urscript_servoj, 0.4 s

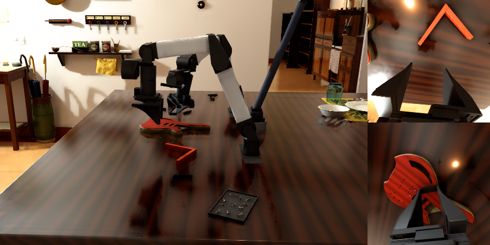R joints 51 31 80 67 103 -70, 372 -35 831, 21 -10 -97, -84 -53 -12, 38. L joints 1 24 74 81 91 0, 400 297 889, 3 2 -100, 1 100 2, 75. Camera 263 1599 1262, 4 -96 -28, -100 -4 1
servoj([0.8982, 0.5349, 1.3951, 1.1631, 1.7975, -1.2286]) # right
rq_move(126) # right
servoj([0.0175, 0.4164, 1.2838, 1.4143, 1.5905, 0.0061]) # left
rq_move(0) # left

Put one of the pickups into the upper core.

servoj([1.0006, 0.5802, 1.3421, 1.1408, 1.8371, -1.6335]) # right
rq_move(139) # right
